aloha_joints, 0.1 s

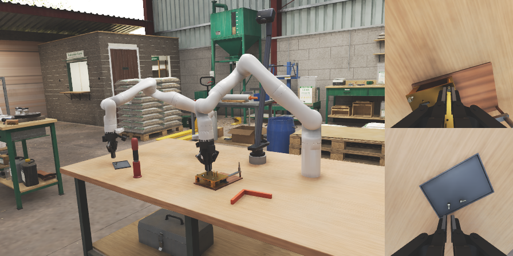R joints -69 65 -59 71 55 73 133, 482 -743 827, 0 0 -100, 85 53 0, 7. L joints 70 48 36 88 -33 57 -92, 391 -69 832, -4 1 -100, -93 38 4, 7. Camera 1568 829 1297, -75 -63 -18, -64 77 -5
[1.218, 0.835, 0.621, 1.539, -0.568, 0.991, -1.601, 0.08, -1.212, 1.142, -1.036, 1.236, 0.966, 1.266, 2.325, 0.08]

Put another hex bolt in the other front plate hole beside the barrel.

[1.218, 0.835, 0.621, 1.539, -0.568, 0.991, -1.601, 0.25, -1.212, 1.142, -1.036, 1.236, 0.966, 1.266, 2.325, 0.10]
